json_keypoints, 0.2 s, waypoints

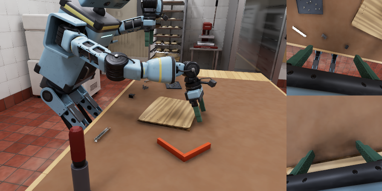R 732 -309 22, 34 -6 -94, -16 -99 0, 110. L 431 -27 289, 0 0 -100, 0 -100 0, 110. Base. Camera 662 -1217 426, -20 92 -35, 98 22 2
{"right": {"points": [691.2, -302.2, 134.5, 742.3, -244.8, 21.7, 721.1, -373.1, 21.8]}, "left": {"points": [431.0, -27.4, 409.0, 431.3, -92.4, 289.0, 431.4, 37.6, 289.0]}, "base": [0.0, 0.0, 0.000]}

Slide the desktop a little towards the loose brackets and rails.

{"right": {"points": [689.2, -302.1, 135.0, 740.2, -244.8, 22.2, 719.0, -373.1, 22.3]}}
